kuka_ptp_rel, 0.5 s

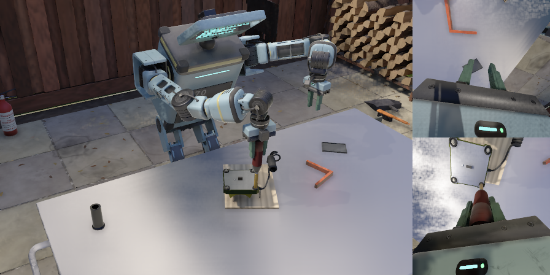R joints 115 2 -62 45 69 -108 -137, 645 -78 258, -1 0 -100, 8 100 0, 36. L joints 135 62 -95 108 -79 97 -35, 467 331 272, 0 0 -100, -99 -15 0, 34. Torso joints 407. Base. Camera 1788 -901 1170, -75 40 -52, 47 88 0

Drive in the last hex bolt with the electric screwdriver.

R: PTP_REL {A1 -0.56, A2 0.99, A3 0.21, A4 1.98, A5 0.10, A6 -0.40, A7 0.78}
R: GRIP(0.9)
